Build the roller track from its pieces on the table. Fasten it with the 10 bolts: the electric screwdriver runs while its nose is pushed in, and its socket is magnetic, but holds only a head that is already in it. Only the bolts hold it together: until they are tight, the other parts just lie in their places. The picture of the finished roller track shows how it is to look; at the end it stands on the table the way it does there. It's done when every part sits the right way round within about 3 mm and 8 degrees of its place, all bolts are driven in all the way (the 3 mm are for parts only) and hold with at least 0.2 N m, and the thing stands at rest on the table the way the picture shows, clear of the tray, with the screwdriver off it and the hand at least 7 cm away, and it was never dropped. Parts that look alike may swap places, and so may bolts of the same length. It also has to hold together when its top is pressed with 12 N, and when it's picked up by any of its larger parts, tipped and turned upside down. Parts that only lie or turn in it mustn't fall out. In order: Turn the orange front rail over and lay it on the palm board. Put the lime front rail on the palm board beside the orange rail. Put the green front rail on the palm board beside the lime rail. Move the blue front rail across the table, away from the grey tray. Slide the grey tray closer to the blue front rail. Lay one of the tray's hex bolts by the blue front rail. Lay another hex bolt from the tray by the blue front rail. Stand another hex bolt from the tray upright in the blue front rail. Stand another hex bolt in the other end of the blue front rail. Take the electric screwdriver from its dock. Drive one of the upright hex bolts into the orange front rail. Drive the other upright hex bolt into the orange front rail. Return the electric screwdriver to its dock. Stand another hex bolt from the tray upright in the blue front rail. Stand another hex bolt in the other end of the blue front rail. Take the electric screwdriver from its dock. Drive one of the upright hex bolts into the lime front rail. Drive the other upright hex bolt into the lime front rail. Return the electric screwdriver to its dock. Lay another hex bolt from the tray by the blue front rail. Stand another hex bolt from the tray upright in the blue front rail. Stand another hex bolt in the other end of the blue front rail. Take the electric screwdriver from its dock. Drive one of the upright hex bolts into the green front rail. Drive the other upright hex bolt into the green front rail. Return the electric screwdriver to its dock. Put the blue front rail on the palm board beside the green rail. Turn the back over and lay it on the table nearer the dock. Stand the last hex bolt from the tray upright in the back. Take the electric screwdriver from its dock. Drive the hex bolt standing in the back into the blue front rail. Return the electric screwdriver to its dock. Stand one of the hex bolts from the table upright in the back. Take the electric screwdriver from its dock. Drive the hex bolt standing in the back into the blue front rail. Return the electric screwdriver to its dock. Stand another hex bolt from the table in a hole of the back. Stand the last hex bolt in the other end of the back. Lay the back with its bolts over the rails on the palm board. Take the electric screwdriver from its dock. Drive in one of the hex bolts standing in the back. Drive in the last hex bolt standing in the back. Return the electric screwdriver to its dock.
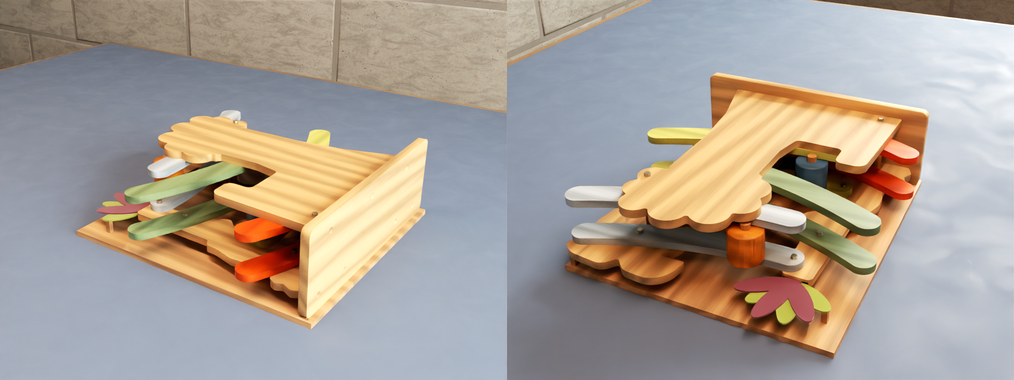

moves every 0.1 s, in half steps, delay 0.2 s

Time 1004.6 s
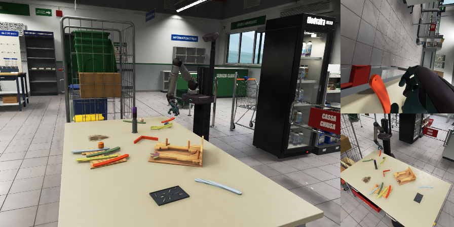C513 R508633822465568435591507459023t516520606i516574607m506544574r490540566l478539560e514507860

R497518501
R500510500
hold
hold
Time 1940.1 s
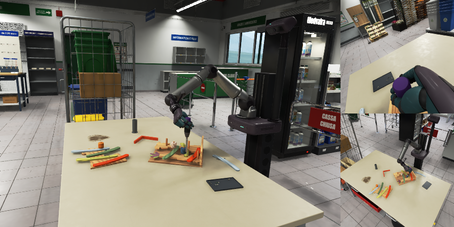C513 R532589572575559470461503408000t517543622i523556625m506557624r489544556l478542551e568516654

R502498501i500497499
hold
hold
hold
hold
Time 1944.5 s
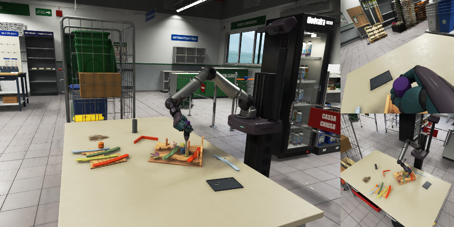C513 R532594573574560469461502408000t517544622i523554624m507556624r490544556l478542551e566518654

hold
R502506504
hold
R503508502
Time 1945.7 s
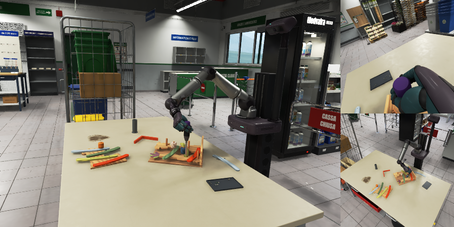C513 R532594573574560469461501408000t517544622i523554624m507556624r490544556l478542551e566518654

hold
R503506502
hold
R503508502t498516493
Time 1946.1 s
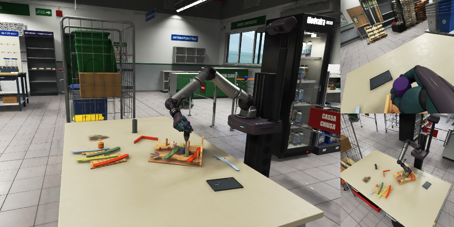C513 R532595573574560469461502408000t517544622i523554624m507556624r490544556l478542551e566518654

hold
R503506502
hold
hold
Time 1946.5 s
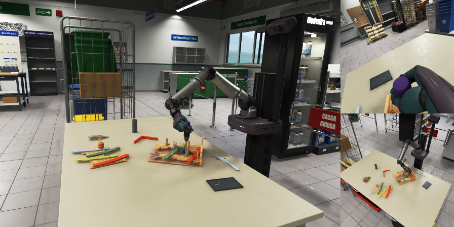C513 R532595573574560469461501408000t517544622i523554624m507556624r490544556l478542551e565518654

R502506504
hold
hold
R503506502
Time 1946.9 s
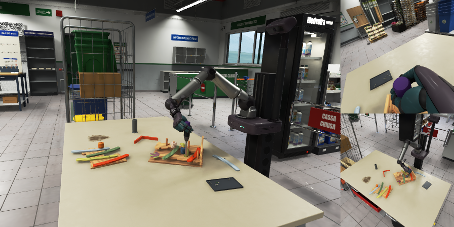C513 R532595573574560469461502408000t517544622i523554624m507556624r490544556l478542551e565519654

hold
R503506502
hold
R503508502
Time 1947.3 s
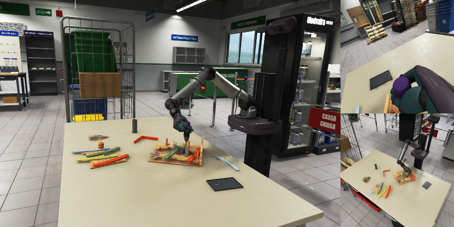C513 R532595573574560469461502408000t517544622i523554624m507556624r490544556l478542551e565519654

hold
R503506502
hold
Ri499494498m499494496r500499499
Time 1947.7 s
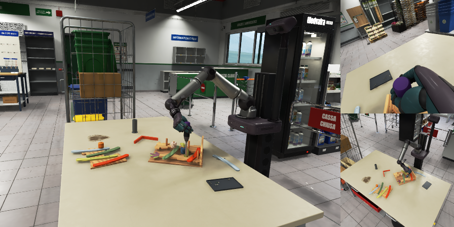C513 R532595573574560470461501408000t516543622i523554624m507554623r490544557l478542551e565519654

R502506504
hold
R502506504501500498500
hold
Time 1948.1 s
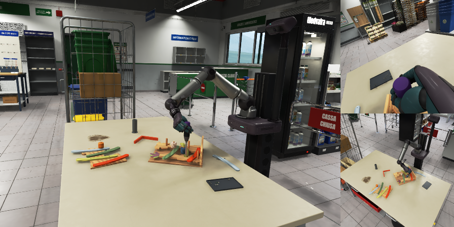C513 R532595573574560470461502408000t516543622i523554624m507554624r490544556l478542551e565519654

R503506502t499517493
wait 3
Rt499515494i499495498m499495496
R503504502t499512496i500497499m499496497
R503502502t498510496i500498499m499497497
R503500502t498509497m499497498
R503496502t498508497i499499500m499497498
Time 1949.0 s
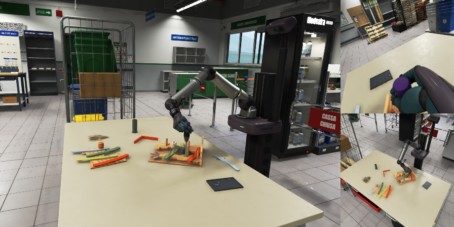C513 R532595573574560470461502408000t516542622i524554624m506555624r490544556l478542551e565519654

R502494501
R502494501t498507498m499497498
R502494501m500498498
R502490501i500497499
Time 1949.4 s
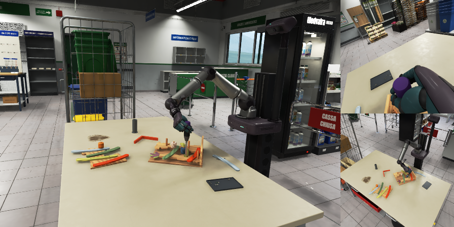C513 R532594573574560470461502408000t516542623i523555625m506555624r490544557l478542551e566518654

R501488503t498508497
R499486502
Ri499498499
hold
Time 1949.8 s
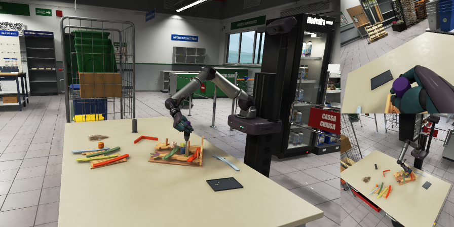C513 R532594573575559470461503408000t516541623i524555624m506556624r490544557l478542551e566518654

R502498501
hold
hold
hold
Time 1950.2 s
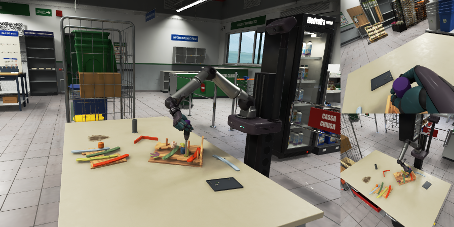C513 R532593573575559470461502408000t516542623i523555624m506556624r490544557l478542551e566518654

hold
hold
Rt499507497
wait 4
Ri500499500
hold
hold
hold
Ri500498499
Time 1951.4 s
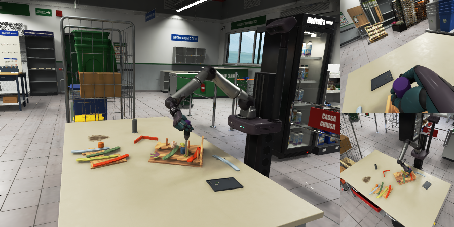C513 R532593573575559470461502408000t516542622i524555624m506556624r490544557l478542551e566518654

hold
hold
Ri500499500
hold
hold
hold
hold
Rt499507498
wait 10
R501496503
R499488504500502500500
R496474509498506499500
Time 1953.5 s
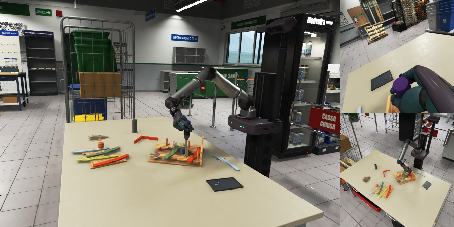C513 R532593573575559470461502408000t516542623i524555624m506556624r490544557l478542551e566518654

R490452519497512498500
R482434531496518495500
R469420547494526494500t500508497
R457416558494532491500
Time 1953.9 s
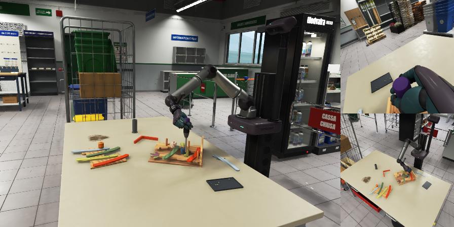C513 R530586575574558465456502410000t516542623i524555624m506556624r490544557l478542551e568514657

R441422571494538491500
R431434579495542489500
R423452588496544488500
R420466593498544489500
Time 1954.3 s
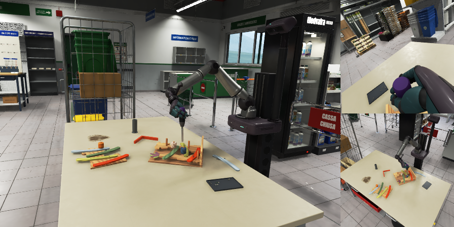C513 R521573585567552448438502422000t517542623i524555624m506556624r490544557l478542551e574507665

R416476598499544490500
R412478600499546490500
R412482600501546491500i499498499
R416488598503544492500
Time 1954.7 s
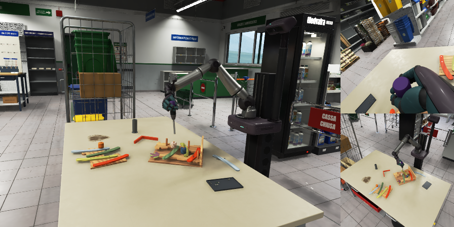C513 R506568601554548431420506441000t517542623i524555624m506556624r490544557l478542551e576506672

R421492599504544493500e503500517
R422494600503544495500
R424496601505544496500i500498500
R426498602505544496500
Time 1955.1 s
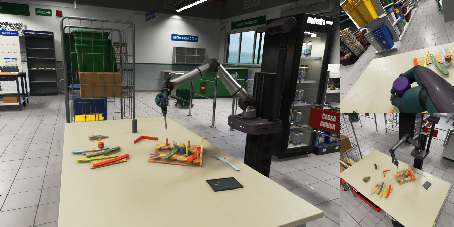C513 R491567618537546419407511464000t517542622i523555624m506556624r490544557l478542551e577506676

R425500599507546497500t499507498
R424500601507546497500
R426498602508546498500
R429496604508546498500t499508497
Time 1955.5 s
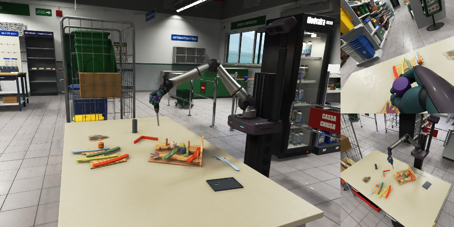C513 R476567635515549414401514490000t517542623i524555625m506556624r490544556l478542551e577506679

R432498604508546498500
R435500603510546499500
R434502600509546501500
R433500595511546502500
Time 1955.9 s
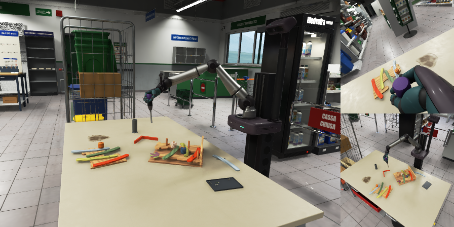C513 R463567653493552415403515518000t517542623i524555625m506556624r490544557l478542551e576508680

R436500594509546504500
R438502594511546505500
R441502593510546507500
R439498589510546507500
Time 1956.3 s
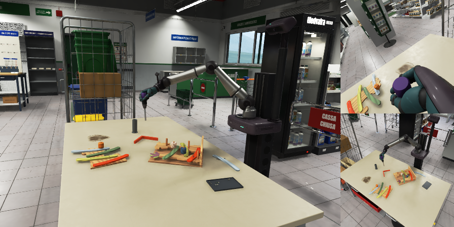C513 R451569670470557423411512544000t517542623i524555625m506556624r490544557l478542551e574510679

R441498590510544507500
R443498590508540505500
R446502586507532507500
R450504580506524506500
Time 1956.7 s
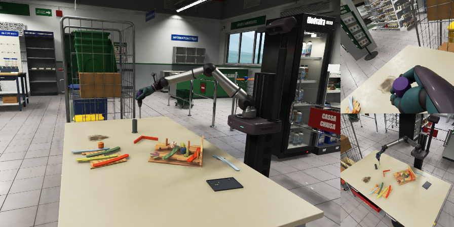C513 R439569687450559437425507566000t517542623i524555625m506556624r490544557l478542551e569516677

R457510565505516503500
R465510553
R479510536
R489506524
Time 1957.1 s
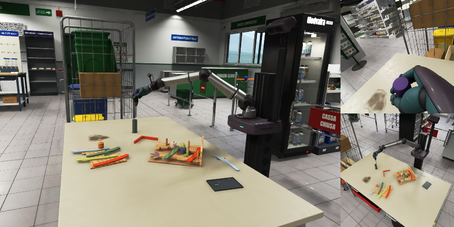C513 R431571700442560444432503574000t517542623i524555625m506556624r490544557l478542551e562526678

hold
hold
R503498499
hold
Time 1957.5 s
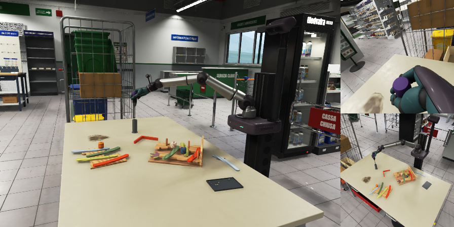C513 R429572703442560445433503574000t517542623i524555625m506556624r490544557l478542551e561530680

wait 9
Rt498508497
hold
Rt498507497
R504498498
R504502498
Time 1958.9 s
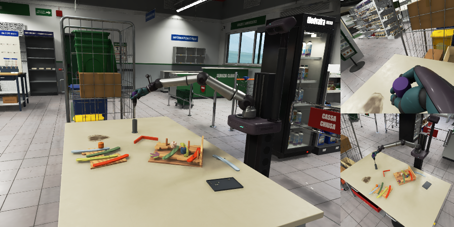C513 R429572703442560445433503574000t517542623i524555625m506556624r490544557l478542551e560530680

R503510495t499508498m499498499
R503520495501500498500
R505530496e493512493
R506538499t499508497
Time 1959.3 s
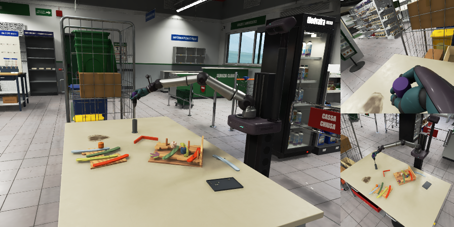C513 R429574702442560445433503574000t517541623i524555624m506557624r490544557l478542551e560530680

R507546500
R506554502
R507566500
R504572498
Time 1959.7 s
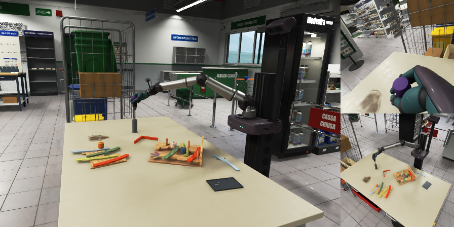C513 R429582702442560445433503574000t517542623i524555624m506557624r490544557l478542551e559532680

R502568497
R504560498
R504546501
R507534500
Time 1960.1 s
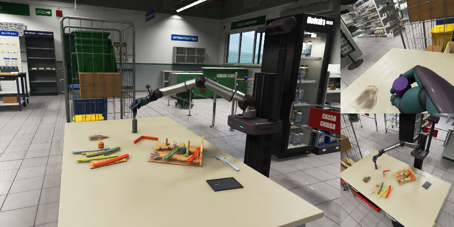C513 R429595702442560445433503574000t517542623i524555624m506557624r490544557l478542551e558537683

R506522499
R504514498
R503506499
hold
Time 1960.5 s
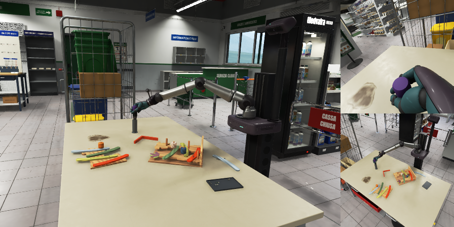C513 R429600702442560445433503574000t517542623i524555624m506557624r490544557l478542551e558539685

hold
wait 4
R503498499t499505498m500498499
Rt500501500i500499500m500499500
Rt500499500i500502500m500502500r500500501
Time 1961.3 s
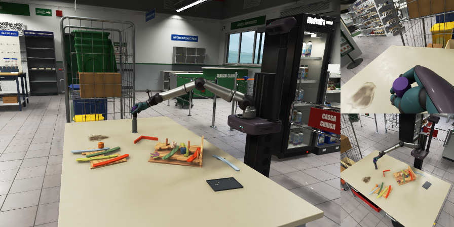C513 R429601702442560445433503574000t517541623i524555624m506557625r490544557l478542551e558540685

Rt500497500i500504500m500504500r500501500
Rt500493500i500507500m500507500r500500501l500500501
Rt499477500i501520500m500519499r500497503l500498504
Rt499464500i500524501m499534498r500496507l500499503
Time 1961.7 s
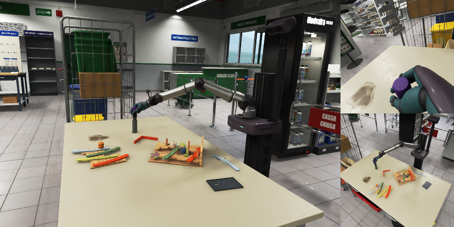C513 R429601702442560445433503574008t517537623i524559625m506561625r490545557l478542551e558540685

Rt499472501i500525501m500524500r500497504l501498505
Rt499485500i499515500r499500503l500500503
Rr500500503l500500503
Rm500499501r500499504l500500502
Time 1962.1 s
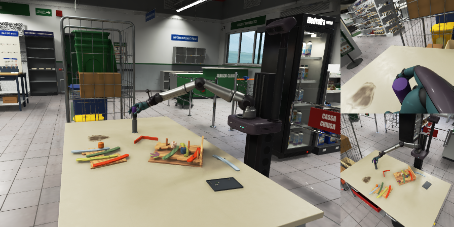C513 R429601702442560445433503574069t515505624i524587626m506590625r490541562l479540556e558540685

Rr500499505
R504498501l500500501
R510494507l500500501
R519490515
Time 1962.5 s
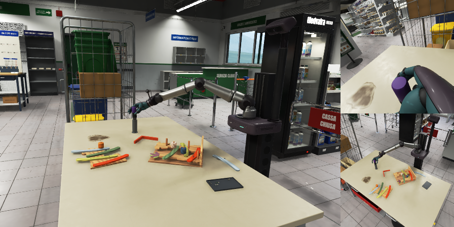C513 R429601702442560445433503574070t515504624i524589625m506589626r490540567l478540558e558540685

R531482525r500500499
R541478532r500500498l501499501
R548476536
R548478536
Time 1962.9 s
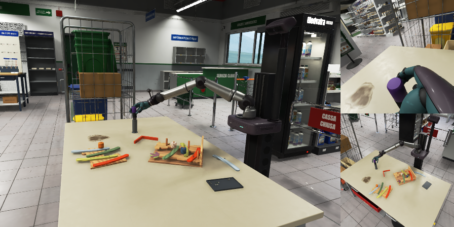C513 R433599706442560445433503574070t515504624i524589625m506589626r490540567l478539559e560535689

R538482530
R527488520
R515492510
hold
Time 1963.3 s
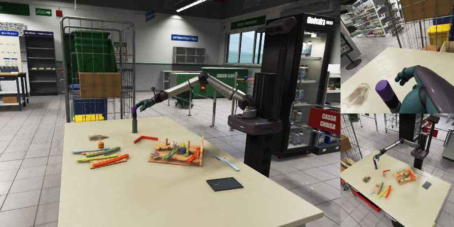C513 R440596711442560445433503574070t515504624i524589625m506589626r490540566l479539560e565529694

hold
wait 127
R501494498
R500484500
R500468500
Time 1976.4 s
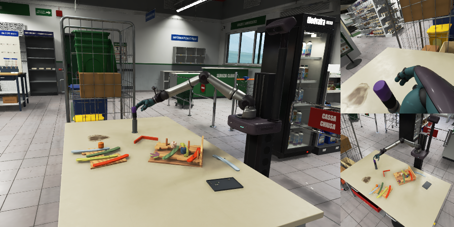C513 R440596712442560445433503574070t515504624i524589625m506589626r490540566l479539560e566529694

R500446500
R501428498
R501418498
R502420497
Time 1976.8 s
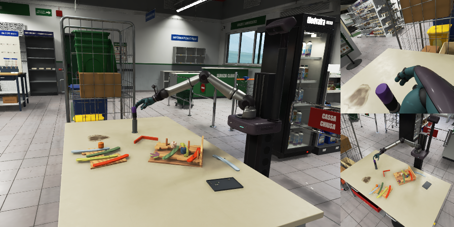C513 R440590712442560445433503574070t515504624i524589625m506589626r490540566l479539560e566526691

R503436499
R504456501
R503476499
R503488499
